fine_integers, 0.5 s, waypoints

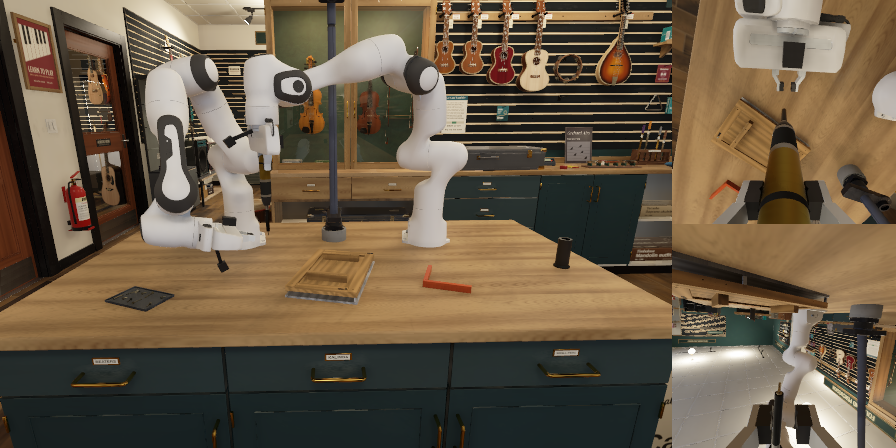R 411 -251 139, -33 92 -19, -93 -35 -6, 17. L 397 -198 345, 0 0 -100, -92 -40 0, 31. Camera 1476 -19 463, -97 2 -26, 2 100 -1
41131,-25086,13865,-16471,10773,12975,1669,39680,-19771,34477,26272,-17147,29,3079

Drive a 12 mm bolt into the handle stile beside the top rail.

42916,-31295,12294,-20607,4032,6760,869,44188,-10721,32300,26272,-17147,29,0
